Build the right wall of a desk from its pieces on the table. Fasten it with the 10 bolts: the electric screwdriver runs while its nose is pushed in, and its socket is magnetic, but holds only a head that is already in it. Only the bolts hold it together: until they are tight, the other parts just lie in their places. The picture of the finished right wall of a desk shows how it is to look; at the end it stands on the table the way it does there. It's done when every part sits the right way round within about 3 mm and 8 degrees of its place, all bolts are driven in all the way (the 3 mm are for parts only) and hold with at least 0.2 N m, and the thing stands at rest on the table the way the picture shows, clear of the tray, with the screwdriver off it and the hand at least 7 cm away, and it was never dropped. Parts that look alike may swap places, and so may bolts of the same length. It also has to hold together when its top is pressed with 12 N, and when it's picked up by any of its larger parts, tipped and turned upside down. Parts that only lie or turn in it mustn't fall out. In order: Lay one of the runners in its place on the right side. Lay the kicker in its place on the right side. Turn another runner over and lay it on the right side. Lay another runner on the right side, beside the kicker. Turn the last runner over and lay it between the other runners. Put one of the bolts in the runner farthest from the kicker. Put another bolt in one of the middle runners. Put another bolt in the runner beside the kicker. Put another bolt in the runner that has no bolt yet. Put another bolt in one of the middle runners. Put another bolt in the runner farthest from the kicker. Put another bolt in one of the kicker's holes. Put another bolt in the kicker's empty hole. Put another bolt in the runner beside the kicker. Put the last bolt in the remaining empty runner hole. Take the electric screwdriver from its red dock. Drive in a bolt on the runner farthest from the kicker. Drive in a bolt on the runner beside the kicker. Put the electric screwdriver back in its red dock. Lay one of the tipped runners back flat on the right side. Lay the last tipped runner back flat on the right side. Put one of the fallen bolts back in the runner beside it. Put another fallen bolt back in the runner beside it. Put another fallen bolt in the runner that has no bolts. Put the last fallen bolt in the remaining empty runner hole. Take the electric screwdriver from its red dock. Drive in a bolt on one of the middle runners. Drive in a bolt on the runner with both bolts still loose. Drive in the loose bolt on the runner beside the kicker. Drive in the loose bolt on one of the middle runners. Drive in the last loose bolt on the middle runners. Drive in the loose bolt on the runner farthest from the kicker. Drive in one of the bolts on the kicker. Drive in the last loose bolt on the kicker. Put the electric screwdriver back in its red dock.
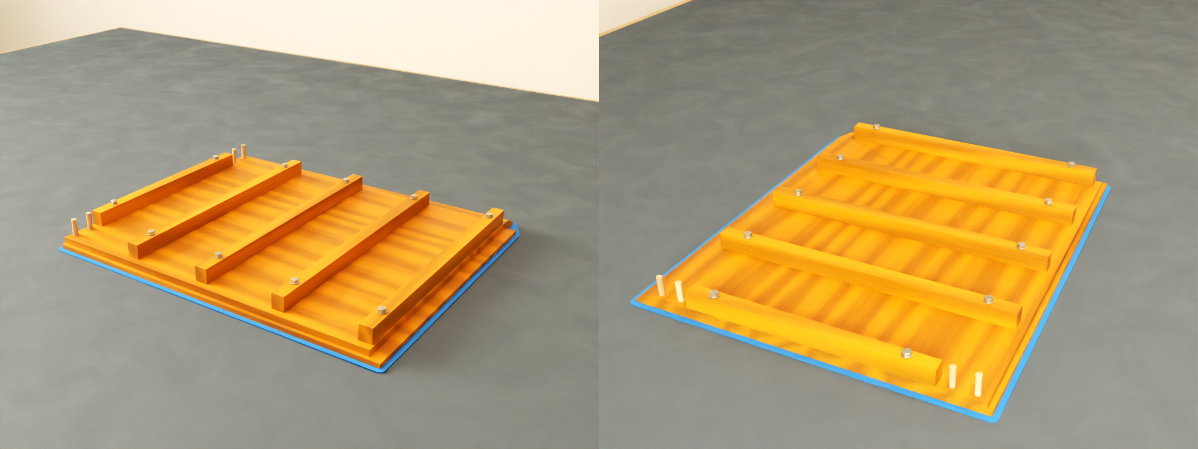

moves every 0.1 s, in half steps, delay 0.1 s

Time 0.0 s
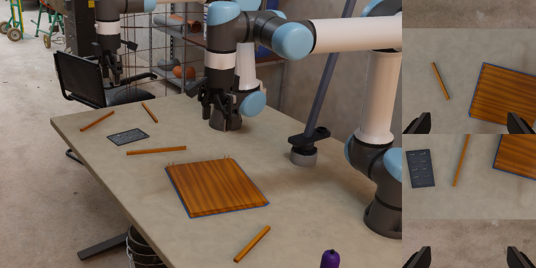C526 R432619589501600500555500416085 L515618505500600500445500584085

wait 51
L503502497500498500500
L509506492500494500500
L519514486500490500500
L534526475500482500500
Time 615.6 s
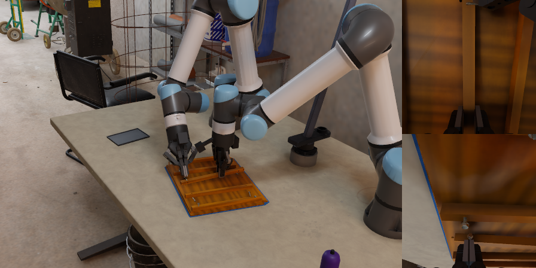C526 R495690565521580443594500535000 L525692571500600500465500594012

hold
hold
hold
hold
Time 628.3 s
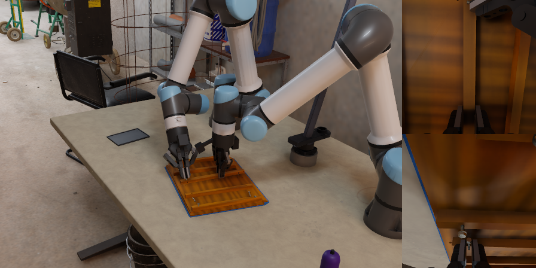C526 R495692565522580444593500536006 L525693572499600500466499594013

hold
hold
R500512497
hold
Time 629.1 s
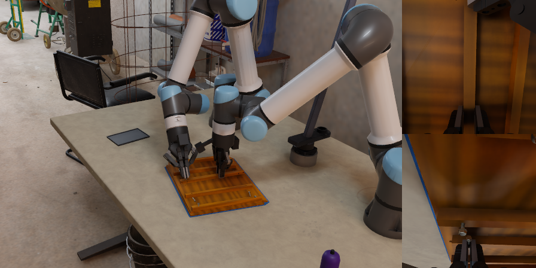C526 R495691565522580444593500535002 L525693572499600501467499594012

hold
hold
hold
hold
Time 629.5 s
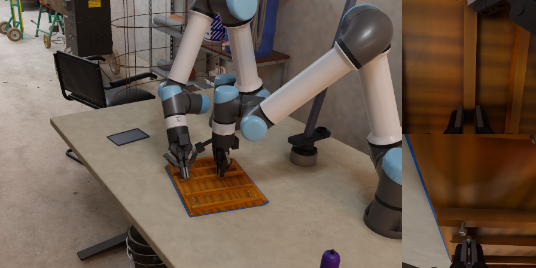C526 R495691565521580443594501535002 L525692572500600501467499594012

hold
hold
hold
hold
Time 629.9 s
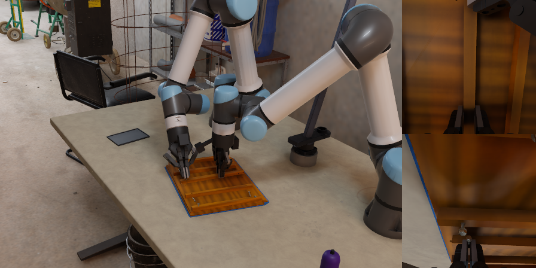C526 R495691565521580443594501535002 L525692572500600501467499594012

hold
hold
hold
hold
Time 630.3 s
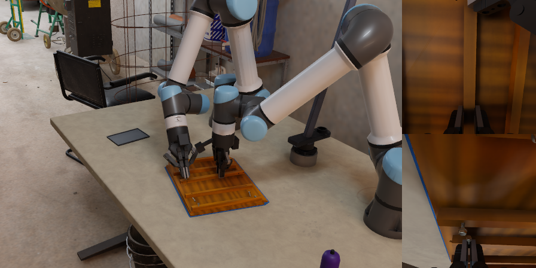C526 R495691565521580444594500535002 L525693572499600501467499594012

hold
hold
hold
hold
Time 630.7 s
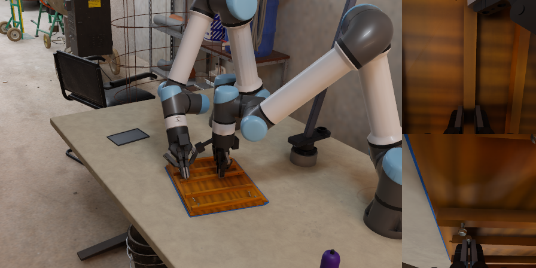C526 R495691565521580444594500535002 L525693572500600501467499594012

hold
hold
hold
hold
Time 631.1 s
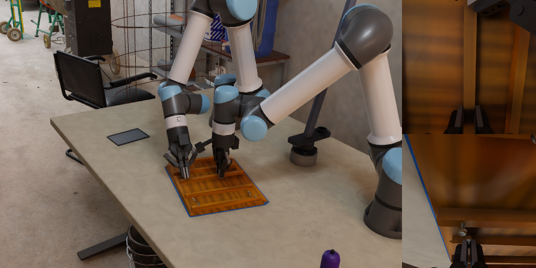C526 R495691565521580443594501535002 L525692572500600501467499594012

hold
hold
hold
hold
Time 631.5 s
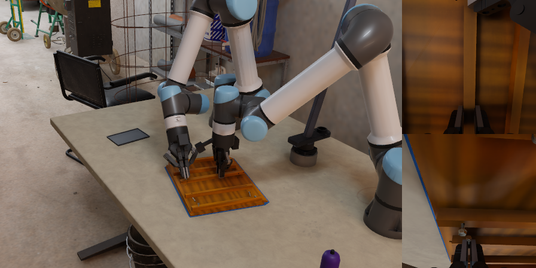C526 R495691565522580444593500536002 L525693572499600500467499594012

hold
hold
L501500499
hold
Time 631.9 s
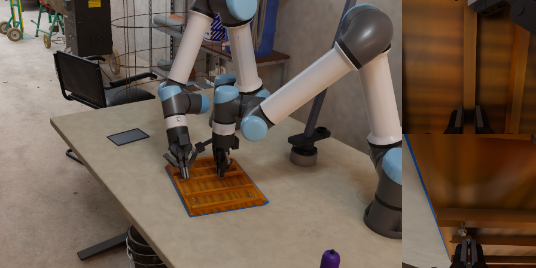C526 R495691565522580444593500536002 L525693572499600500467499594012

hold
hold
hold
hold
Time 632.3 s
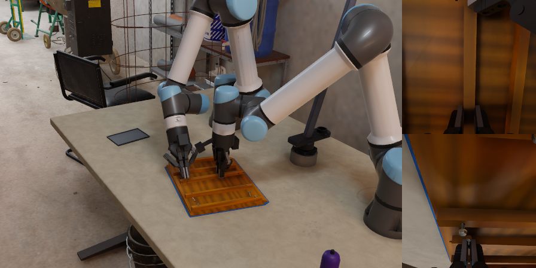C526 R495691565522580444593500536002 L525693572499600500467499594012

hold
hold
hold
hold
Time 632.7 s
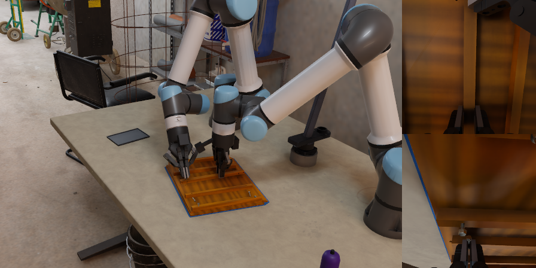C526 R495691565521580443594500535002 L525692572500600501467499594012

hold
hold
hold
hold
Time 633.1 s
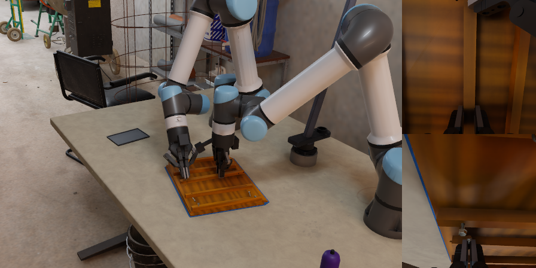C526 R495691565521580443594500535002 L525692572500600501467499594012

hold
hold
hold
hold
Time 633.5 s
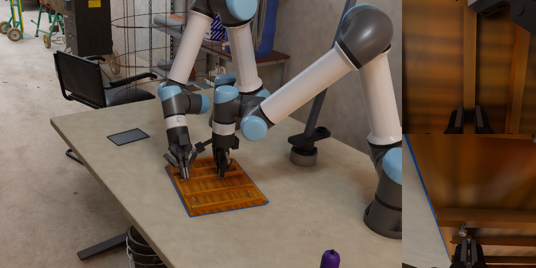C526 R495691565521580444594500535002 L525692572499600500467499594012

hold
hold
hold
R500504500
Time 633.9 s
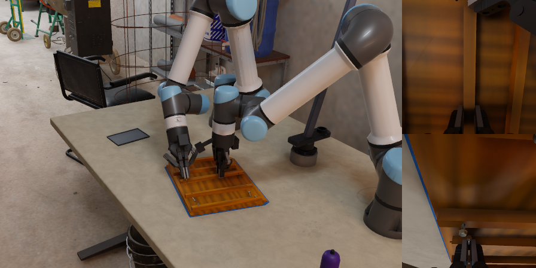C526 R495691565521580443594501535002 L526693572500600501467499594012

hold
hold
R499502499
hold
R499502499
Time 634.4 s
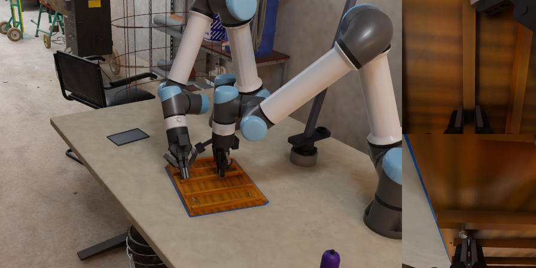C526 R495692565521580444594500535002 L526693572500600500466500594012

R499502499
R496502498
hold
R497502500
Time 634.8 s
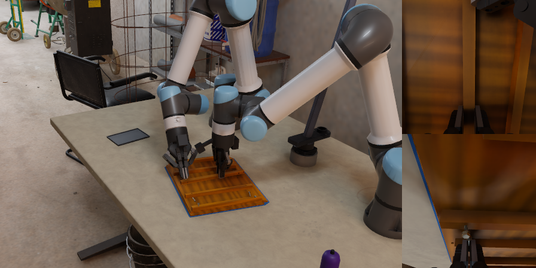C526 R494692565521580444593500535002 L525693572500600501466500594012

R497502500
hold
R499500499
hold
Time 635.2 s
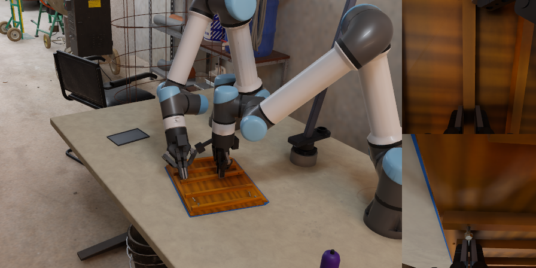C526 R494692565521580444594500535002 L525693572500600500466500594012

hold
hold
hold
hold
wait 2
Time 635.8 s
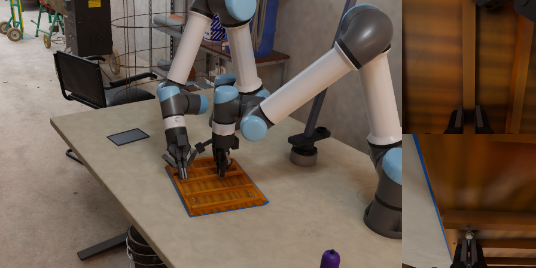C526 R494692565521580444594500535002 L526693572500600501466500594012

hold
hold
hold
hold
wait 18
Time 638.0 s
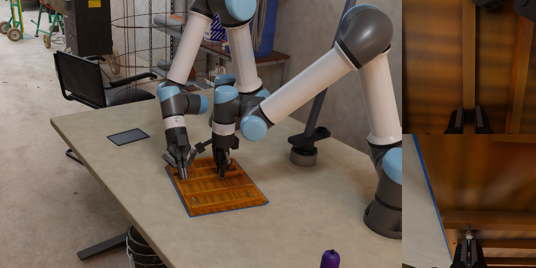C526 R494692565521580444594500535002 L526693572500600501466500594012

hold
hold
hold
hold
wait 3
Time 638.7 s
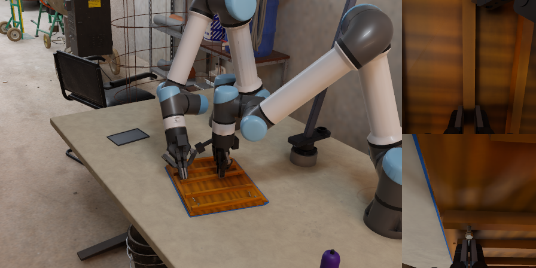C526 R494692565521580444594500535002 L526693572500600501466500594012

hold
hold
hold
hold
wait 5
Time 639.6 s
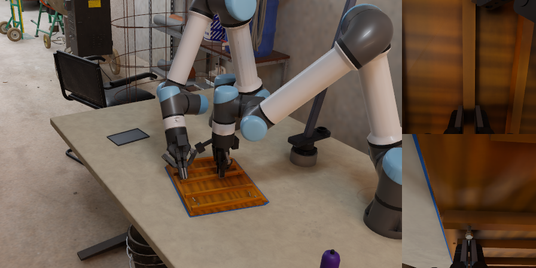C526 R494692565521580444594500535002 L526693572500600501466500594012

hold
hold
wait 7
R500500503
hold
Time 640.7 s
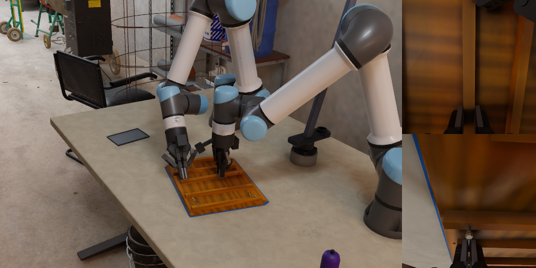C526 R494692565521580444594500535002 L526693572500600501466500594012

R498500504
R498502504
R498502504
hold
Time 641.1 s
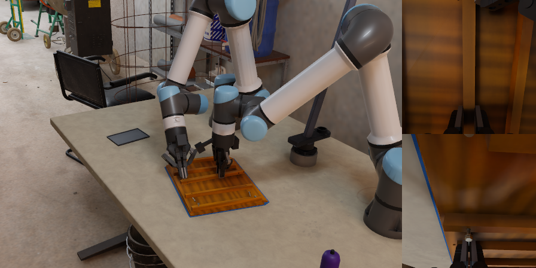C526 R494692565521580444594500535002 L526692572500600500466499594012

R500502500
R500504500
hold
hold
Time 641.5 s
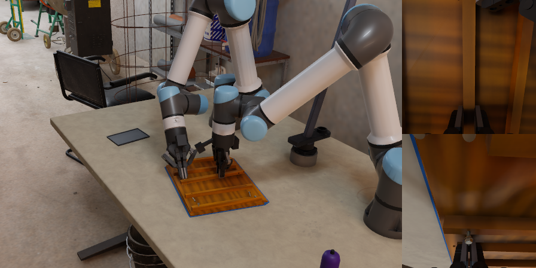C526 R494692566521580444594500535002 L525692572500600500466500594012

hold
hold
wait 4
R500502500500500500514
R500502500500500500504
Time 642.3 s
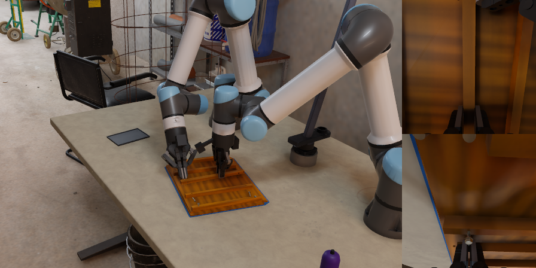C526 R494692566521580444594500535002 L525692572500600500466499594012

hold
hold
hold
hold
